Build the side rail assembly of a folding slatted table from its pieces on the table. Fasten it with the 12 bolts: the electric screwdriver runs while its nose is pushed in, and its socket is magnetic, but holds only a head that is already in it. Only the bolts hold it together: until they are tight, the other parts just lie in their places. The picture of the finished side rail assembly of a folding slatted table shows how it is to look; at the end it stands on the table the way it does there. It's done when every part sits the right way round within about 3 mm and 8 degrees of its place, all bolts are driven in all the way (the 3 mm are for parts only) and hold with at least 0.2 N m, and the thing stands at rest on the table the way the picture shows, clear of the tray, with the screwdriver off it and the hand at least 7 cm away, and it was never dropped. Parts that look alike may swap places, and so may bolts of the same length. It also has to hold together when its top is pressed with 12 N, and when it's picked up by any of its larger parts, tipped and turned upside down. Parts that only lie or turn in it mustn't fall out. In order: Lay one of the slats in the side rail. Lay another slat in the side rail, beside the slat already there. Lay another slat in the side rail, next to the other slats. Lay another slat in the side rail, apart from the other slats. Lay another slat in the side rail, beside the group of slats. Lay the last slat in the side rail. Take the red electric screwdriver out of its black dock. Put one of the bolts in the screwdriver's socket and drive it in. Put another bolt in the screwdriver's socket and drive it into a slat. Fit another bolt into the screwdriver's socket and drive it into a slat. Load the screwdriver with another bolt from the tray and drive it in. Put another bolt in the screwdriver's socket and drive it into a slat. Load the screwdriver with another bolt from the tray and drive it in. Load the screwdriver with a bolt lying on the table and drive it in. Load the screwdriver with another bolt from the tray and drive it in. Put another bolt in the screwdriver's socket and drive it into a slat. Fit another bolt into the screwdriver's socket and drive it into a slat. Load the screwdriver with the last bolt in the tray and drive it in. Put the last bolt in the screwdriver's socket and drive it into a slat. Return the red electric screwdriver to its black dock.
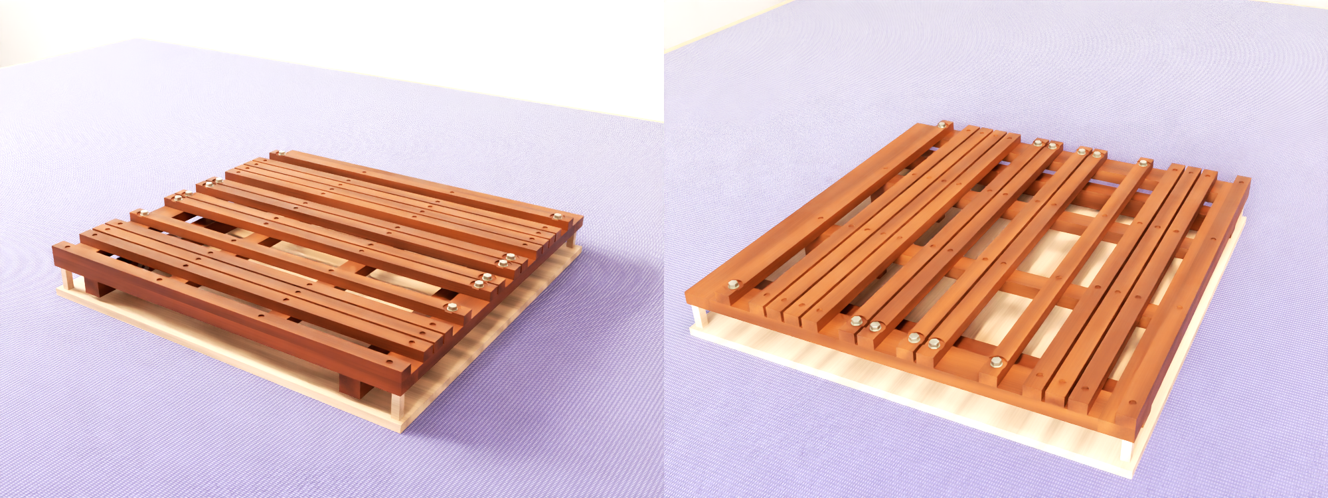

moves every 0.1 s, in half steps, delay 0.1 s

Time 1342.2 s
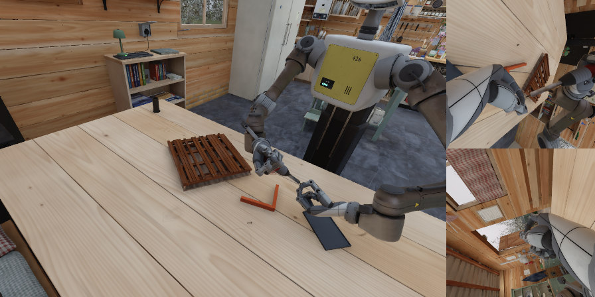C535 R545573356543430443459541418000t525584619i526583597m506536563r488533560e559599490 L578620375458479588559420509000t519454622i520444623m507453574r489455566e697585360

hold
hold
hold
Lm500500501
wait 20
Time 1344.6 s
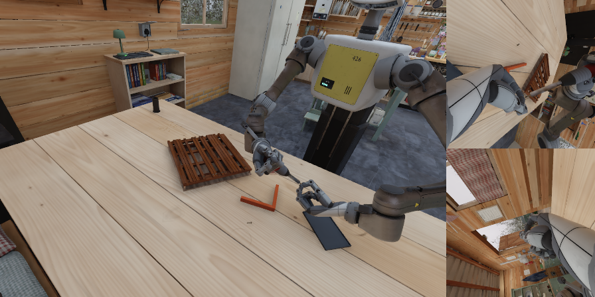C535 R545573356543430443459541418000t525584619i526583597m506536563r488533560e559599490 L578620375458479588559420509000t519454622i520444623m507453575r489455566e697585360

hold
hold
hold
hold
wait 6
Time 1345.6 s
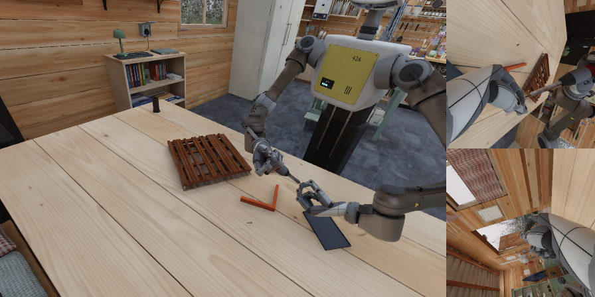C535 R545573356543430443459541418000t525584619i526583597m506536563r488533560e559599490 L578620375458479588559420509000t519454622i520444623m507453575r489455566e697585360

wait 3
R499494502
R488484500
R473474502 L501498505
R457472521502500504500 L495496516
